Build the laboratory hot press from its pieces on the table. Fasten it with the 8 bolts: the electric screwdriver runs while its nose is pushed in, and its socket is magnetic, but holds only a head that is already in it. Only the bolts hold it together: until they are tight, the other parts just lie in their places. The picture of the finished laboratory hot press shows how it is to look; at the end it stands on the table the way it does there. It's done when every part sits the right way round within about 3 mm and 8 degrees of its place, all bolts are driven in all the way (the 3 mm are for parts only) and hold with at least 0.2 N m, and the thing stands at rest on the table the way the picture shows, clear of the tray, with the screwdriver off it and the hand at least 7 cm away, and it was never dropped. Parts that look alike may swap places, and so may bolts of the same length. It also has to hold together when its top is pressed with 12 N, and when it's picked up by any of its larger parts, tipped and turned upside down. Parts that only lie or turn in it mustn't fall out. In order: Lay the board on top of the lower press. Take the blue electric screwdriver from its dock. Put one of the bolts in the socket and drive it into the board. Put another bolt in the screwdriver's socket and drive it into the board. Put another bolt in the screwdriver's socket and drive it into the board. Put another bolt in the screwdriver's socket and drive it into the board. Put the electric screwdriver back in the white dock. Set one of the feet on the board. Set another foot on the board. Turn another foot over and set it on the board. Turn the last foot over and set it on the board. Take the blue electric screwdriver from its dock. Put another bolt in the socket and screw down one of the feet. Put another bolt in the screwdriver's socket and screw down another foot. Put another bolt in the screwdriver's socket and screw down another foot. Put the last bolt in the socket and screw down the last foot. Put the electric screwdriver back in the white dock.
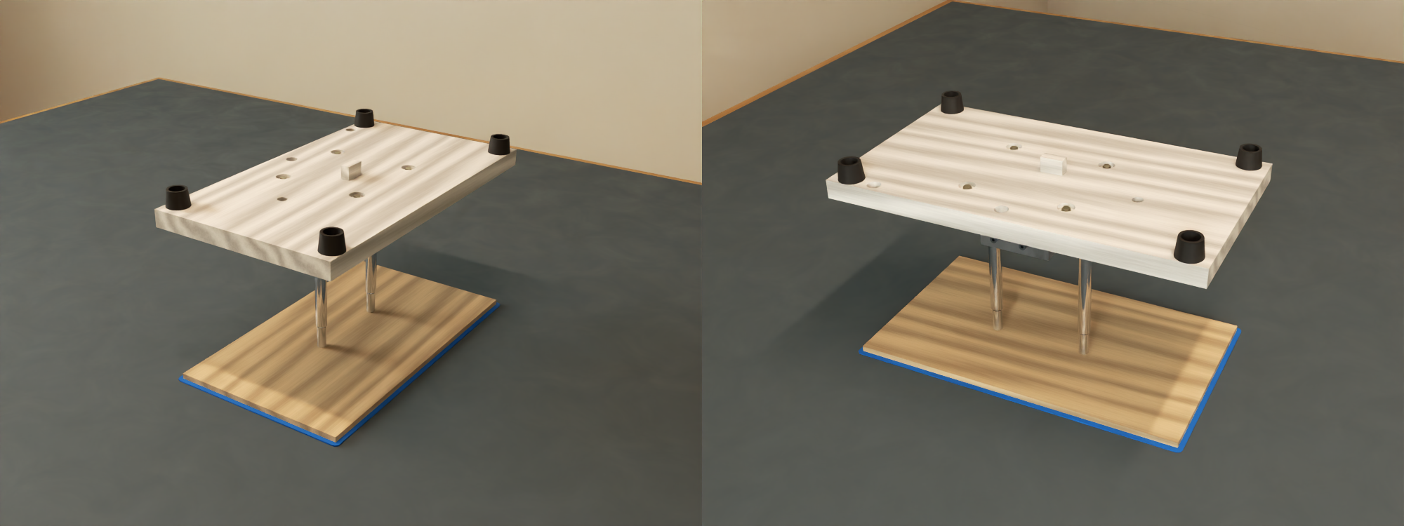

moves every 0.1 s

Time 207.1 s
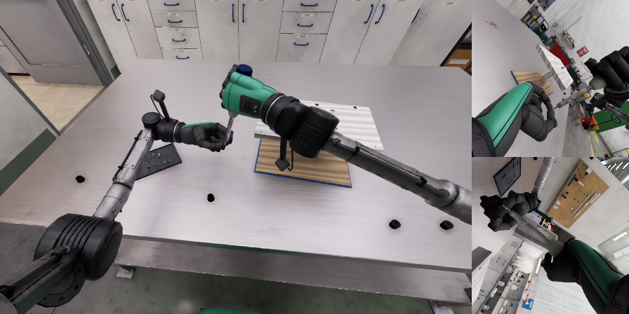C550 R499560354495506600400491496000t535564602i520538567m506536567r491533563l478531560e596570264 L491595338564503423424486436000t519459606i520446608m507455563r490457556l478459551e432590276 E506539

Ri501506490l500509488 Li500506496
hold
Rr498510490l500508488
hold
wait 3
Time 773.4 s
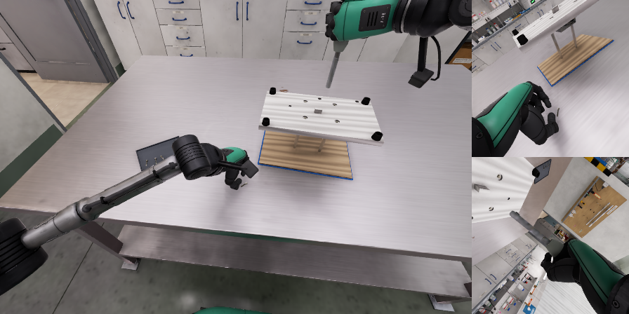C549 R551534377496513599402519494000t535564603i520538567m506536567r491532563l478531560e599566266 L500614330518598495463502407004t518467606i518440608m507457574r490460566l479461559e406582273 E507539

L499499498500481500500
L499499499500481501500
L500499499500481501500
L500500498500481501500
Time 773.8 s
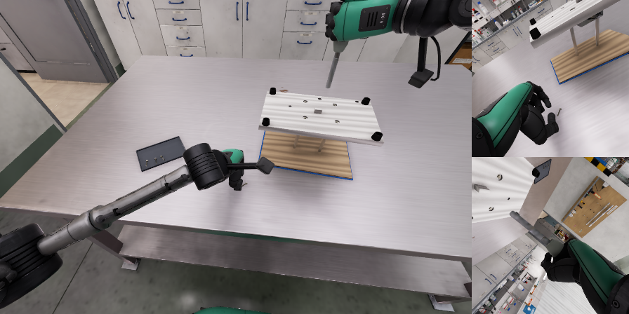C549 R551534377496513599402519494000t535564603i520538567m506536567r491532563l478531560e599566266 L500614330519598500491502400004t518467606i518440608m507457574r490460566l479461559e411586272 E507539

Rl499510487 L500500498500481500500
L500499499500482500500
L500500499500482501500
L500500499500481501500
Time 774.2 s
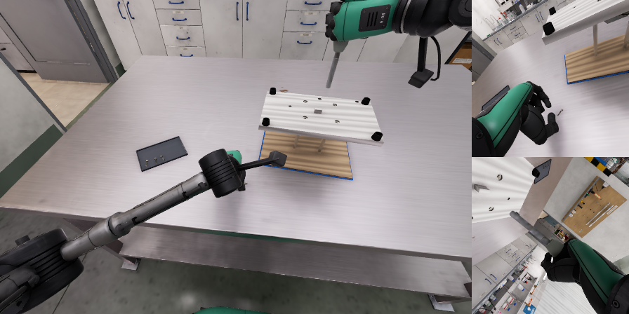C549 R551534377496513599402519494000t535564603i520538567m506536567r491532563l478531560e599566266 L500614330518598505515502401004t518467606i518440608m507457574r490460566l479461559e419590271 E507539

Rr500509492 L500500499500483501500
L501501499500485500500e515503503
L500503499500489500500
L500505500500493501500
